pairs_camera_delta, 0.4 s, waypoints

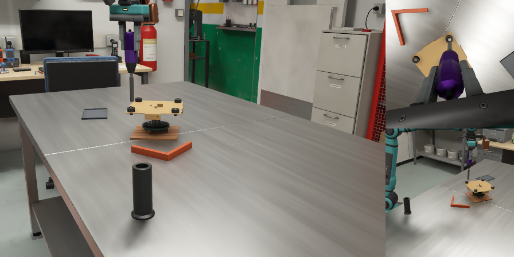R -190 -250 1158, -2 96 29, -94 -12 32, 34. Base. Camera 398, 2 -96 -29

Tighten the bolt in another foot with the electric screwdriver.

position x=-4 y=+9 z=-5 grip=-10 | base forward=+0 left=+0 turn_left=+0.0
